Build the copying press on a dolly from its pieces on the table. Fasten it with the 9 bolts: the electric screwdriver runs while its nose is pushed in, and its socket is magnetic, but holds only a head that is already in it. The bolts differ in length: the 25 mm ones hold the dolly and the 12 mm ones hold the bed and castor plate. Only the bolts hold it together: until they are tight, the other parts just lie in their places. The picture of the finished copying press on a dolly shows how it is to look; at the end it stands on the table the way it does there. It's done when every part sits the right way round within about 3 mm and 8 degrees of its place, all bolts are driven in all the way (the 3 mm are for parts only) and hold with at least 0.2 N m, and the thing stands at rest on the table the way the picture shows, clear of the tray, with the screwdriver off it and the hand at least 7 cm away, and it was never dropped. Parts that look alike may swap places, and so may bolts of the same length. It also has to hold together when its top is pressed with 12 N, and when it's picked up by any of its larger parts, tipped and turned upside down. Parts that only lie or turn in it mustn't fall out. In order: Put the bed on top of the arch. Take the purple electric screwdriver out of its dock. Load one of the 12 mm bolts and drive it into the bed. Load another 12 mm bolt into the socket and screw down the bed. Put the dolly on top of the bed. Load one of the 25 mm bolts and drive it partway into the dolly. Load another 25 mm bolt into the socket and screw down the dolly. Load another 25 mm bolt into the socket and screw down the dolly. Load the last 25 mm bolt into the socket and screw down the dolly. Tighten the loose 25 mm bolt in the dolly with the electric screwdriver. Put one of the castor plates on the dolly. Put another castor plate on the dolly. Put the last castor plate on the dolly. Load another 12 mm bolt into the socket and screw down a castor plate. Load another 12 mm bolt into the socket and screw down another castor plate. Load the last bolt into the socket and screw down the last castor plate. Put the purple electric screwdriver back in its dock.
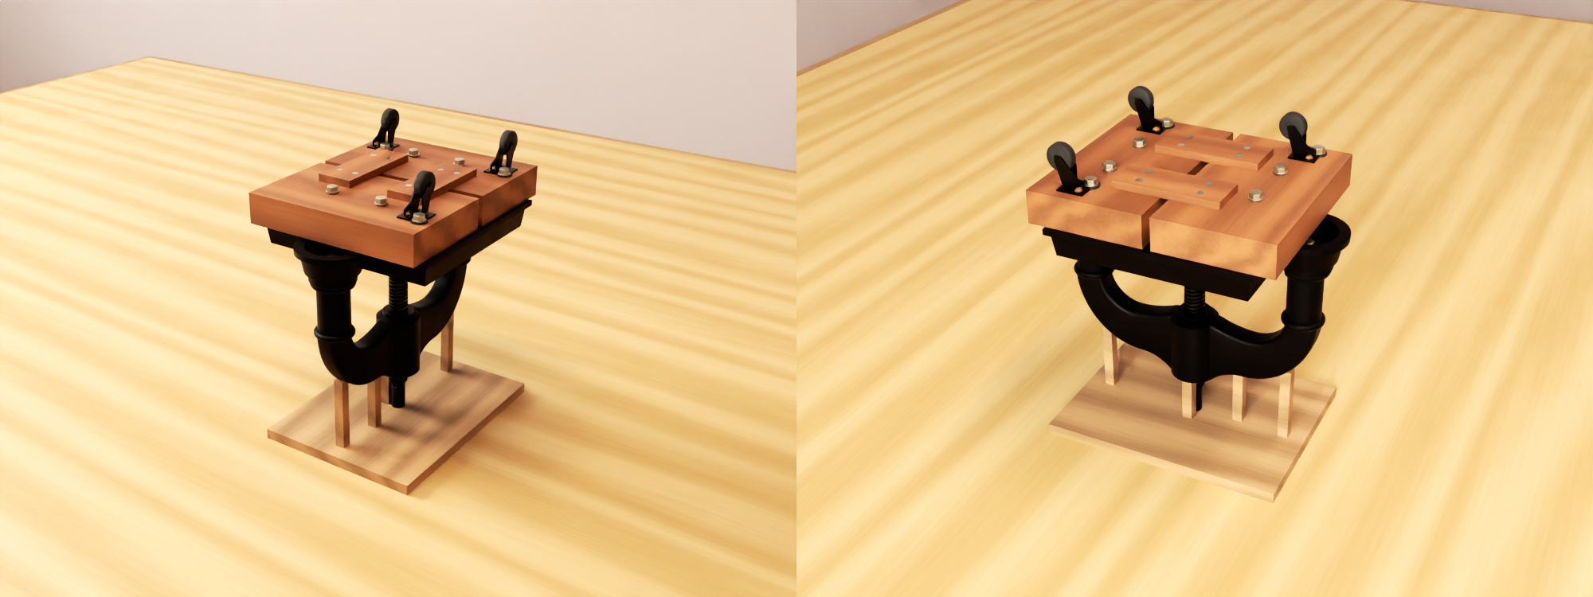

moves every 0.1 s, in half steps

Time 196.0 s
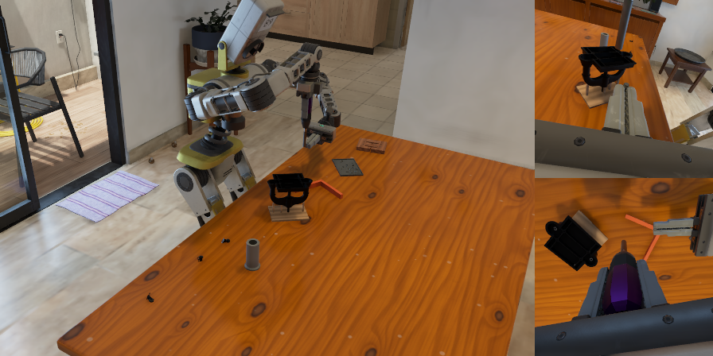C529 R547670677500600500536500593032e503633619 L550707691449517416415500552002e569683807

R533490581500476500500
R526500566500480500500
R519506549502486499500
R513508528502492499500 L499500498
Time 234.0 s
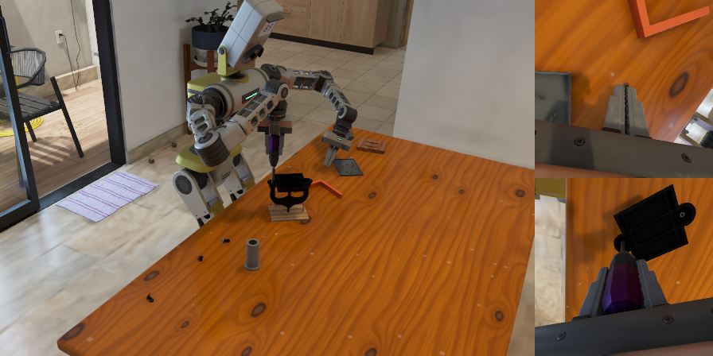C529 R518692641500600500600500491032e471667595 L571739717462586465408462508002e573681804

L417444444431540523500
R500510500 L427430443426532517500
L441418445421520508500
L457412448417510503500
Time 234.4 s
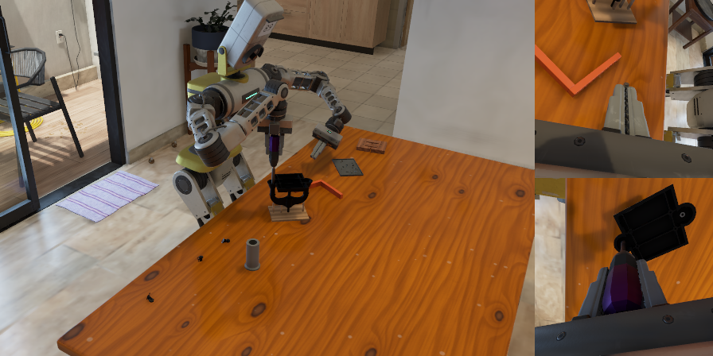C529 R518692641500600500600500491032e471668595 L557724705445553435417471547002e569683808

L472416450422504500500
L481424451432498496500
R500510500 L485442453448494494500
L487460459466494494500e502518490
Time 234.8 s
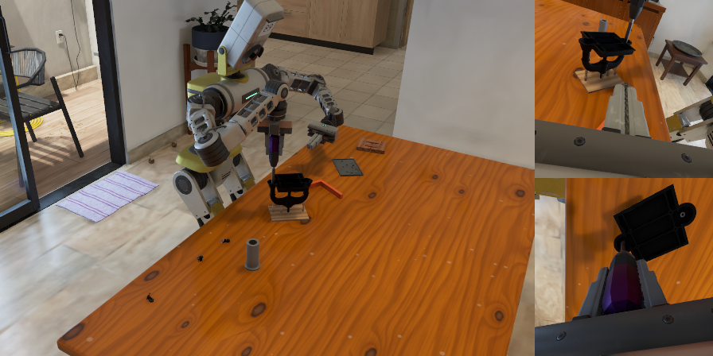C529 R518692641501600500600499491032e471668595 L552709695447521418415497553002e566687810

L489478468482496497500
L488492476
L491500486
hold
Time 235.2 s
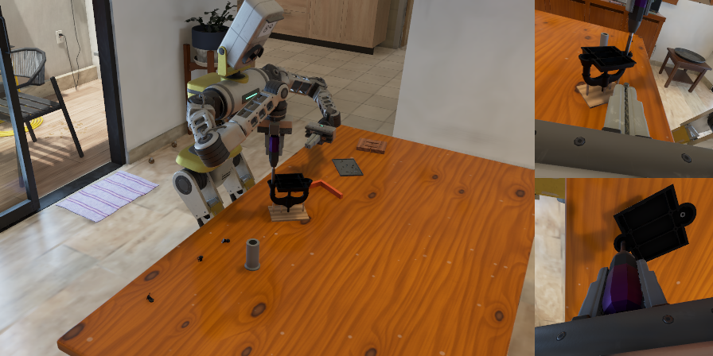C529 R518692641501600500600499491032e471668595 L550707691448517416415500552002e567690808

R500510500
hold
L502500499
hold
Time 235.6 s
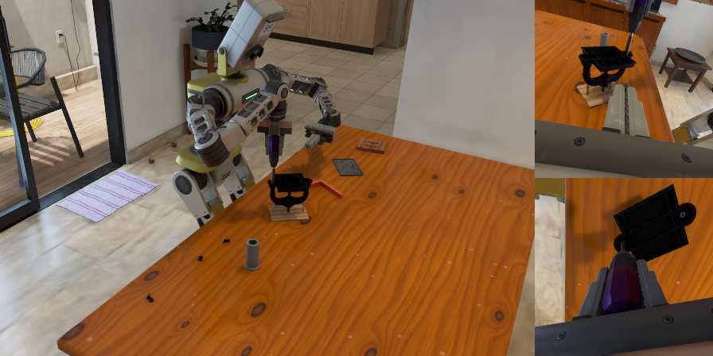C529 R518692641501600500600499491032e471668595 L550707691448517416415500552002e567690808

hold
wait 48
R500508500
R500506500e494492499
R502500499
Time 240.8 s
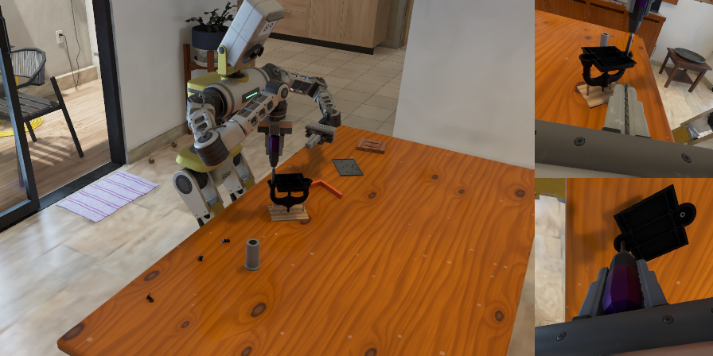C529 R518692641500600500600500491032e471667595 L551707690449517416415500552002e567689808

R502494499e494482499
R502486499 Le500508503
R500478500e497474500
R506468511500496500500e507460502 Le503510503
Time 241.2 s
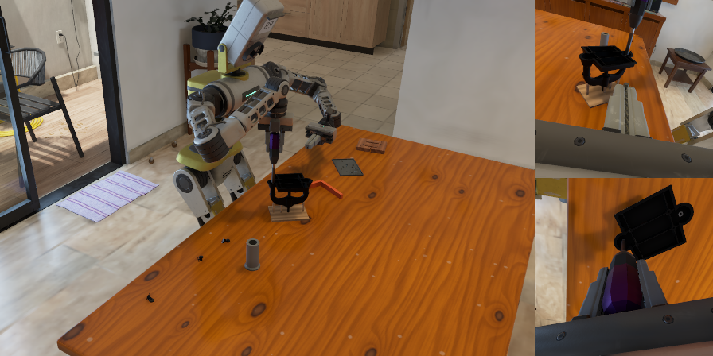C529 R518688641500600500600500491032e470664595 L551707690449517416415500552002e566689807

R515462521499490498500e519450508
R527464540500482500500e542450517
R541458557500476500500e556436527
R551464572500468500500e565428537 Le501494502
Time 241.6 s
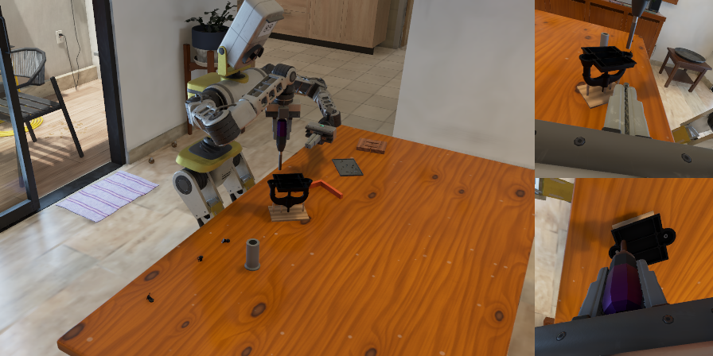C529 R525681651500600500600500506032e479652599 L550707690448517416415500552002e567690808

R555468579500462500500e566424549
R557470582502462499500e563420557
R559472584502462499500e565440563
R560470585502460499500
